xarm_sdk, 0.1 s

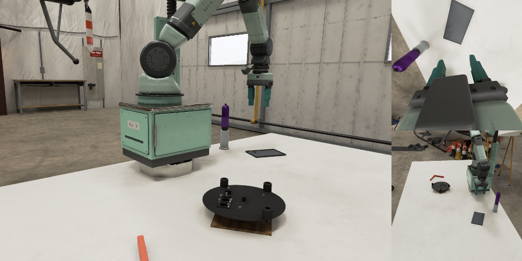R 90 400 986, 1 0 -100, 99 13 1, 60. Camera 806 -572 1091, -74 65 -19, 66 75 2
arm.set_servo_cartesian([90.1, 400.3, 985.7, 179.6, -0.1, 97.2])
arm.set_gripper_position(545)

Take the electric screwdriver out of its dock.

arm.set_servo_cartesian([39.5, 402.0, 993.2, 179.8, 0.0, 98.7])
